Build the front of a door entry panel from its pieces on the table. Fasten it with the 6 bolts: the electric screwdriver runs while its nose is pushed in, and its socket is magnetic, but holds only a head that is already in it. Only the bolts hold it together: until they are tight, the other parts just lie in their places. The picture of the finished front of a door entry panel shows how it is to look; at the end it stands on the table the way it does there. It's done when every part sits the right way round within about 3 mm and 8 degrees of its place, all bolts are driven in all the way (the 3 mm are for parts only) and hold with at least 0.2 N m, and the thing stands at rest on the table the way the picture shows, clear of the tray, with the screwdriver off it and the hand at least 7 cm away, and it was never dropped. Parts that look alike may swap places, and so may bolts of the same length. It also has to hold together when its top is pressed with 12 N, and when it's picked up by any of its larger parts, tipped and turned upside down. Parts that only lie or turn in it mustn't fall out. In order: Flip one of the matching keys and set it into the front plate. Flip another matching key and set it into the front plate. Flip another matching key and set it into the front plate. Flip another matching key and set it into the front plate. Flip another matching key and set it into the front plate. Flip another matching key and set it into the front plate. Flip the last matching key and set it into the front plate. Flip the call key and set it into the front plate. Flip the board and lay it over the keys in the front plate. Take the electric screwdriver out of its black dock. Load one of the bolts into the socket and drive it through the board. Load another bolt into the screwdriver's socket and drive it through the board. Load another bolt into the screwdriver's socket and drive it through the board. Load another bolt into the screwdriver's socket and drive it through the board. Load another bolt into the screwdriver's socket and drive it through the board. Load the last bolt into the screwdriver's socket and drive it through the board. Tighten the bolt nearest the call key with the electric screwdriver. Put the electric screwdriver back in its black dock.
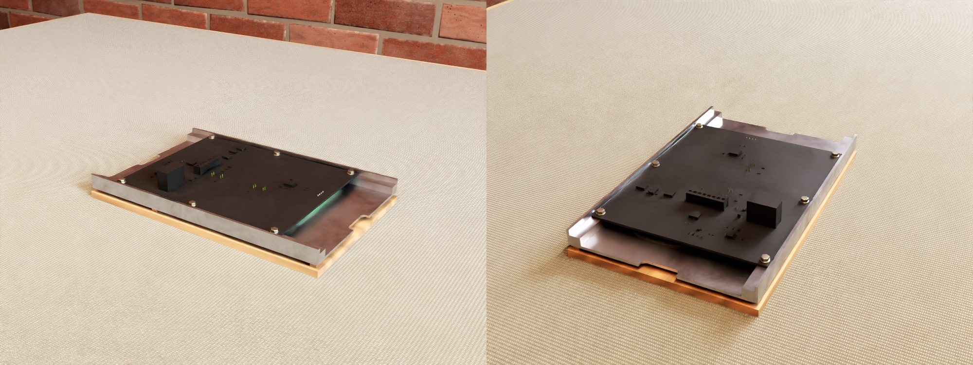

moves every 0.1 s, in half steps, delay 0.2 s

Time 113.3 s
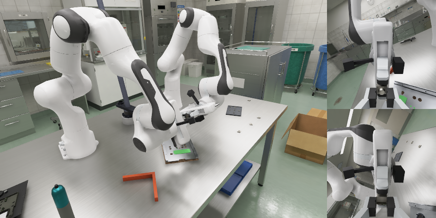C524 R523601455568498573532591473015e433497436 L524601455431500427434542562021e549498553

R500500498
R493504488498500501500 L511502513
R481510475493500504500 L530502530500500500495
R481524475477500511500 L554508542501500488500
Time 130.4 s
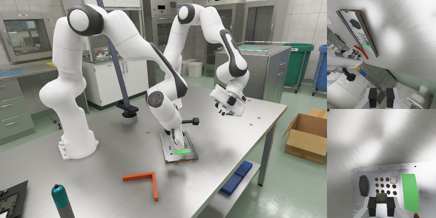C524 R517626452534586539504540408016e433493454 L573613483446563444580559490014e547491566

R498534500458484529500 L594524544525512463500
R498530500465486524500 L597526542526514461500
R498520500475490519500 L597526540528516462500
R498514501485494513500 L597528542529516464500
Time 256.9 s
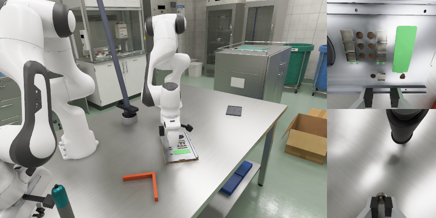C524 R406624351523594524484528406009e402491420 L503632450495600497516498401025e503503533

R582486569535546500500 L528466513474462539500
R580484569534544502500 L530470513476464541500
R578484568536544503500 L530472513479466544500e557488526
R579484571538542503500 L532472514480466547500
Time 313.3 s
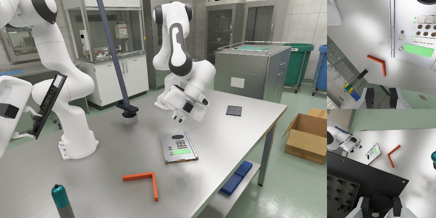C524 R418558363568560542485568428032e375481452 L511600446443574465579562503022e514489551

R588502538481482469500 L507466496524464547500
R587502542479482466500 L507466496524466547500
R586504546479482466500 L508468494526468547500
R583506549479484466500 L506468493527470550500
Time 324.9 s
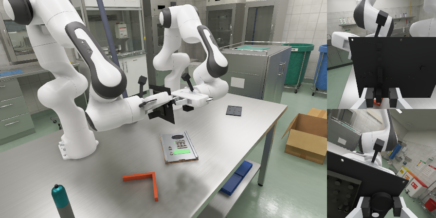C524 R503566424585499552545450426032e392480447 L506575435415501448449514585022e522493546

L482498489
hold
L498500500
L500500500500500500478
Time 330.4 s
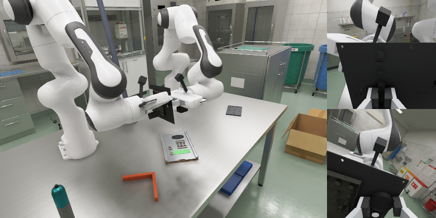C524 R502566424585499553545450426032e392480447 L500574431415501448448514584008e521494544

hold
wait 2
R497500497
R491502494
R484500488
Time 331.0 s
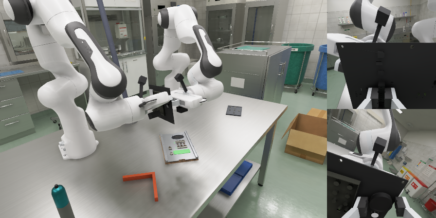C524 R502566424585499553545450426040e392480447 L500574431415501448449514585008e521494544

R477500484 L501500502499500496500
R463500475 L509500506491500486500
R449500465501500502512 L516500510482502471500
R437504448500500508500 L523506516473504458500
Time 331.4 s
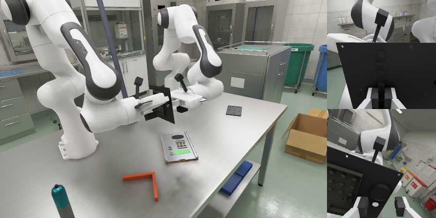C524 R498567421585499553545450426040e390480447 L500574431415502448449517584008e521494545

R430508433501500521500 L524508518469506451500
R428510423501502539500 L521514522469508449500
R432512417501504556500 L515518522469512449500
R435512410499508562500 L511524523469516449500
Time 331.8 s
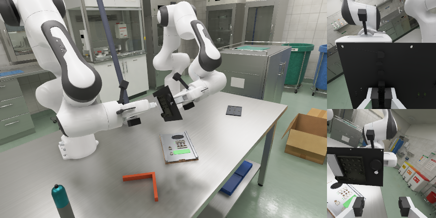C524 R484568409585508552550456425052e384480447 L505575434416518448462549578008e520491549

R438512407499512562500 L508526525469518449500
R436512408497516561500 L503530523469520449500
R435512412496518561500 L501530521471522450500
R435512412494520560500 L499532520473524450500
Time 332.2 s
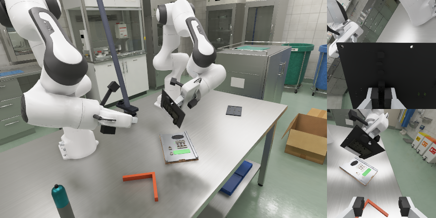C524 R470571391577543547559482421052e378481451 L507581440421536451495576565008e518489553

R437514411492522560500 L500530518473526452500
R437514411490526559500 L498530518474530453500
R437512411488528557500 L497530520476532453500
R437508411485528554500 L497528520478534456500
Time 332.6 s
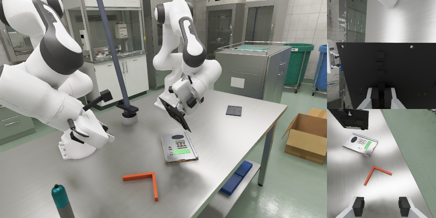C524 R457573375560571537551502414052e380480451 L507586443427552455531583546008e517487555

R435508410483530553500 L499530520478536456500
R435510410481532551500 L500530518480538456500
R440514415480532549500 L498528518482540456500
R452522429480526540500 L499528520483542459500
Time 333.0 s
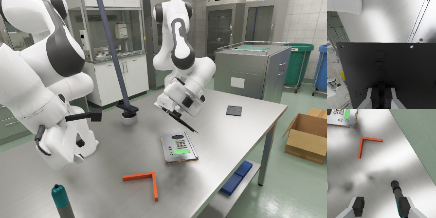C524 R441576354529594518525511404052e385480448 L507594448439569463570570514008e515487557

R464526446482520533500 L499528522485544459500
R479526468487514521500 L499528522487546460500
R493520486491508512500 L501528523489548462500
R499512496 L503530521490548465500
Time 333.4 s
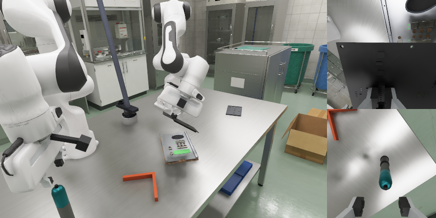C524 R431580340504600503505503400052e391481443 L507600453451582471587544480008e513486557

R500504498 L501528521492550465500
R500500500500500502500 L497528522494550466500
L499528520496552466500
L499530520499554469500e486504490
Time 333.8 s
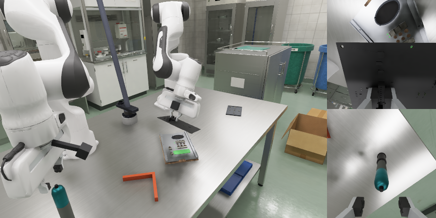C524 R430582339501600501503501400052e392482441 L507606457466592480581518445008e511487556

L499530520501554469500
L500530518503554470500
L502530519505554472500
L502528517508554475500
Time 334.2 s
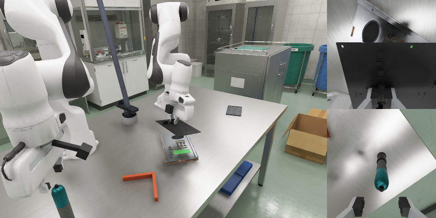C524 R430582339500600501503501400052e392482441 L507613462482598490554501416008e509487555

L503532515507550479500
L501544513506536485500
L499556512504520491500
L498562510
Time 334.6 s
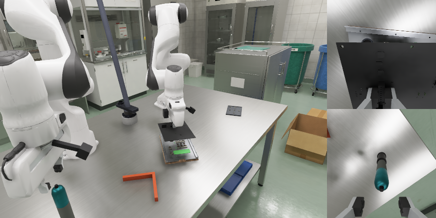C524 R430582339500600501503501400052e392482441 L508620465497600499518499402008e507489551

L497556503
L500542500
L500524498
L500510500
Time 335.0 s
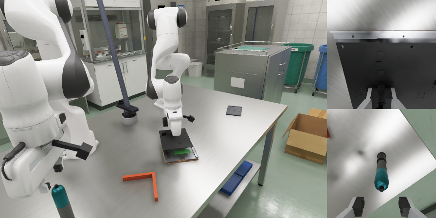C524 R430582339500600501503501400052e392482441 L507632467500600501513501401008e506495543

hold
hold
hold
hold
hold
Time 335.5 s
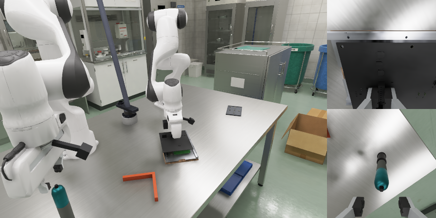C524 R430582339500600501503501400052e392482441 L507634467500600500513500401008e506496540

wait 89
R500504500 L502500500
R500520500 L508506500
R498538500 L514512501
R498548500 L512514503
R498548500 L504510501498498500500
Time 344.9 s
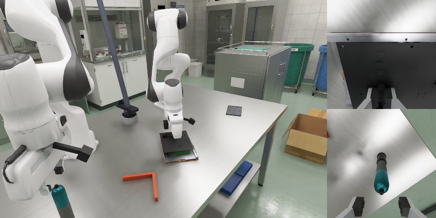C524 R430585339500600501503501400052e393482441 L509635467500600500513500401008e506497540

R500540502 L502506500
R500530502 L500504500
R502518500 L500504500
R500514500500500500460
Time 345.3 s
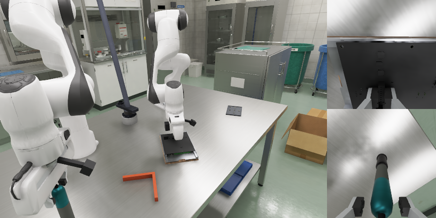C524 R430594339500600501502501400052e397483437 L510637467500600500514500401008e506498538

R500508500500500500460 L502502499
R500502500500500500460 L504500499
R500500500500500500460 L501500502
R500500500500500500469
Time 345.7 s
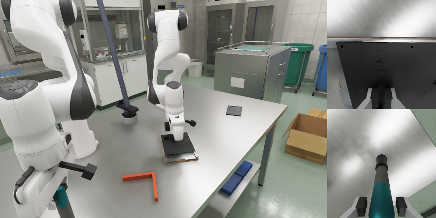C524 R430597339500600501503501400044e398484435 L510638467500600500514500401008e506498538

L498500501
L498500500
L496500499
L497500497e490502500
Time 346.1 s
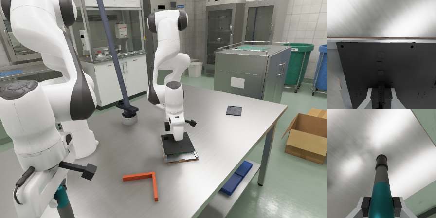C524 R430597339500600501503501400031e398484435 L510638467500600500514500401008e506498538

L500500498
L502500499
hold
L504500501
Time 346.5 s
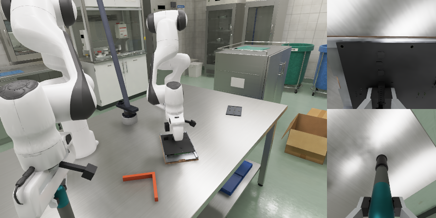C524 R430597339500600501503501400031e398484435 L509638467500600500514500401008e505498538

hold
L501498502
hold
L498500500
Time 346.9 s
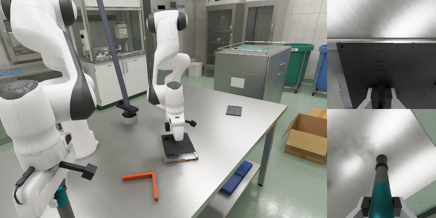C524 R430597339500600501503501400031e398484435 L510638467500600500513500401008e506498538

L498502500
hold
L500502500
L500504500
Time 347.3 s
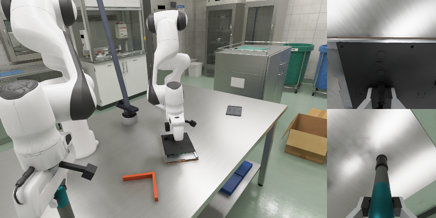C524 R430597339500600501503501400031e398484435 L510638467500600500514500401008e505498538

L500504500
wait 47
R500498500
R500484502
R501464502 L500500500
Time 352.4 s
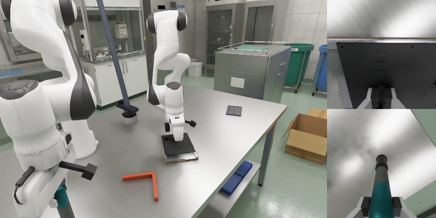C524 R430597339500600501503501400031e398484435 L510639467500600500514500401008e505499537

R502444500
R502434499 L500500500500500500514
R502420499
R500410500
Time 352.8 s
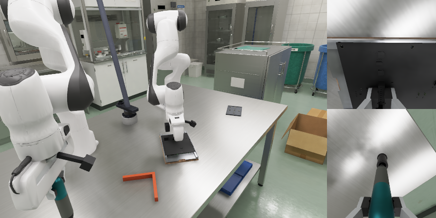C524 R430589340500600501503501400031e395483438 L510639467500600500514500401008e505499537

R498412500
R498426500 L500498498
R500448498 L500478500
R500466498 L500454500500500500487
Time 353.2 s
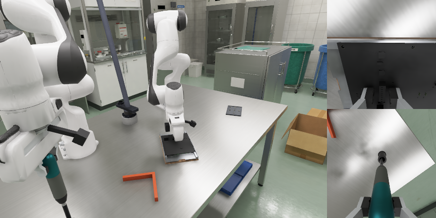C524 R430571340500600501503501400031e389481445 L510639467500600500514500401022e505499537

R500484500 L505428503500494500500
R500492498 L516412512500486500500
L527406523500468500500
R500498500 L539408534502450500500
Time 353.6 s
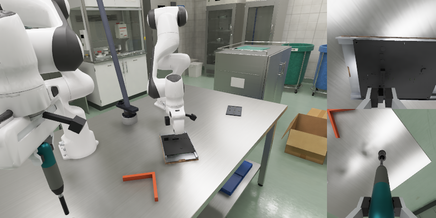C524 R430565340500600501503501400031e388480447 L511627468500600499517499401008e506494544

L548412540502440500500
L554416542502438500500
L554416542502438500500
L552416539502438500500
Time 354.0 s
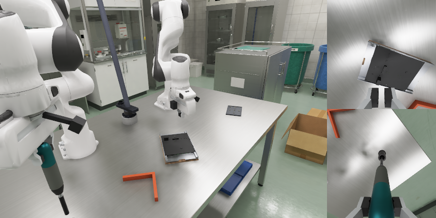C524 R430565339500600501503501400031e388480447 L519608475500600499551499414008e511484563

L551414537500438500500
L551416537502438500500
L552416539502438500500
L554418542502438500500
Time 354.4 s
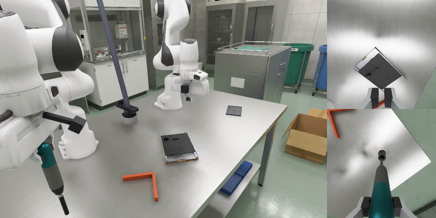C524 R430565339500600501503501400031e388480447 L530590483500600499584499446008e517480583

L555422546502438500500e500508576
L556426549502438500500
L561436552502438500500
L567446555502438500500
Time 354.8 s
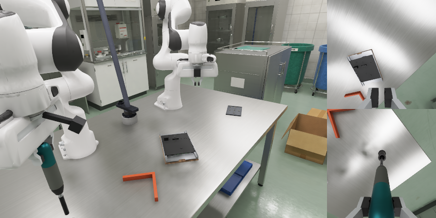C524 R430565339500600501503501400031e388480447 L542573492500600499600500490008e517481601

L574462561502438500500
L581476563502438499500
L581498563502438499500
L579516563502438500500
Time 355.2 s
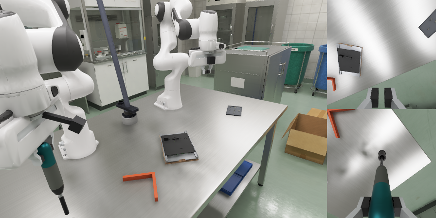C524 R430565339500600501503501400031e388480447 L556563505500600499593500536008e513483613

L576538560502438500500e491498496
L571554556502438500500
L563568552500438500500
L558574551500438498500
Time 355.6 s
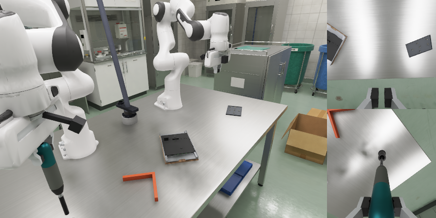C524 R430565339500600501503501400031e388480447 L573567517500600500567500574008e510484615

L554580548500438498500
L555582546500438498500
L555582544500438498500
L554584542500438498500
